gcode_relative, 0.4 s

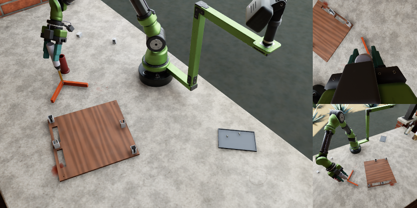R 406 -208 183, 50 29 -82, 50 -87 0, 39. Camera 659 857 970, -41 -54 -74, -79 61 0

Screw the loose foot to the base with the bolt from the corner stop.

G91 G1 X0.0 Y1.0 Z-6.4 A0.0 B0.0 C0.0 S0.1
